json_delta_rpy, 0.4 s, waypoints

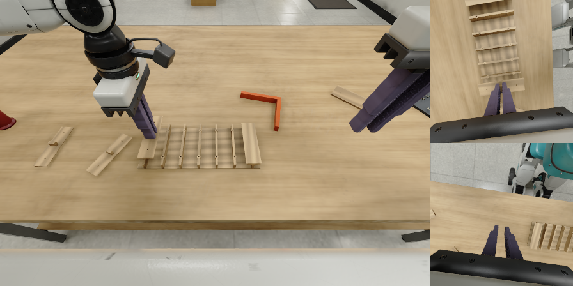R 350 -271 167, -1 1 -100, 0 100 1, 18. L 410 157 70, 0 0 -100, -100 0 0, 7. Base. Camera 142 0 401, 58 0 -82, 0 -100 0

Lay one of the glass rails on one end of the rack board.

{"right": {"position": {"x": 0.5, "y": 0.7, "z": 0.6}}, "left": {"position": {"x": -1.1, "y": 14.6, "z": -20.4}, "grip": 0.00}, "base": {"forward": 0.8, "left": 0.0, "turn_left": 0.0}}
